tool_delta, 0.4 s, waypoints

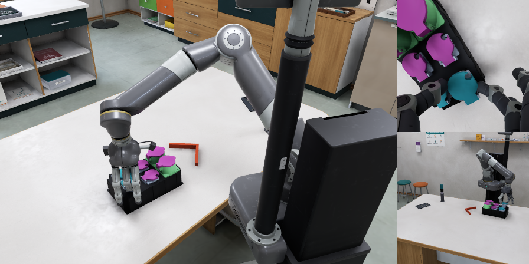R -225 792 860, 4 99 12, 7 12 -99, 50, tips 0 -38 176, 30 95 176, 0 35 178, -30 95 176. Base. Camera 915, 1 57 82, 100 -1 0

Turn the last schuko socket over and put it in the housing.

R500494507486500499485t500514497i500500500m500479494r500500500
